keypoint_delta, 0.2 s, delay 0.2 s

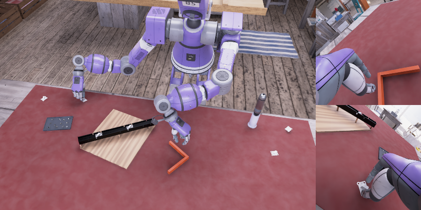R -462 1060 1153, 0 100 0, -8 0 -100, 9, tips 15 30 124, 15 64 125, 7 44 74, -10 41 66. L 102 984 756, 0 100 0, -90 0 44, 9, tips 15 -30 125, 15 -64 126, 7 -44 74, -10 -40 66. Base. Camera 1082, 0 70 72, 100 1 0

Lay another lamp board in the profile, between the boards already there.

R500505500500500496500500504t500502500i500498500m500500500r500500500 L500500500504500498496500502t499501500i500499500m500500500r500500499 B500500500
